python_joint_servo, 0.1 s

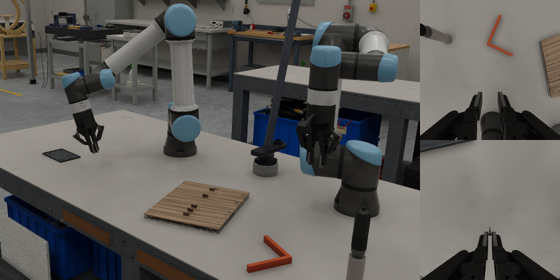R joints -39 4 124 112 82 67, 449 -520 89, -13 27 -95, -94 26 21, 6. L joints -25 -25 120 96 90 -25, 399 432 271, 1 1 -100, 0 -100 -1, 28. Camera 1555 1042 698, -72 -62 -29, -66 75 3
right.servo_j([-0.673, 0.070, 2.164, 1.947, 1.433, 1.170])
right.gripper.move(0.006)
left.servo_j([-0.431, -0.433, 2.100, 1.671, 1.574, -0.431])
left.gripper.move(0.028)

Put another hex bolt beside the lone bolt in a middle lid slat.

right.servo_j([-0.589, 0.065, 2.159, 1.875, 1.384, 1.104])
right.gripper.move(0.000)
left.servo_j([-0.433, -0.434, 2.101, 1.671, 1.572, -0.434])
